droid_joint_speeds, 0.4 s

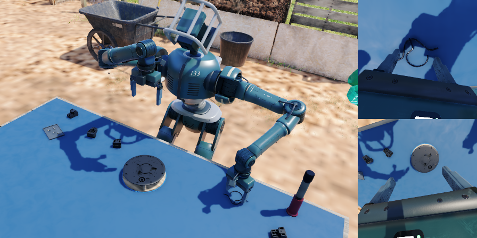R joints 109 12 -69 82 -73 116 -103, 416 -17 372, 0 0 -100, 0 100 0, 110. L joints 107 80 -129 107 -94 67 6, 379 425 24, 1 0 -100, -36 -93 0, 78. Torso joints 325. Base. Camera 1257 552 980, -74 -36 -57, -48 87 7

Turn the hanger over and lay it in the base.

[0.04, -0.01, -0.01, -0.04, 0.03, 0.00, -0.02, 0.00, -0.07, 0.02, 0.05, -0.01, -0.02, -0.01, -0.05, 0.29, -0.013, 0.000, 0.000, 0.000]
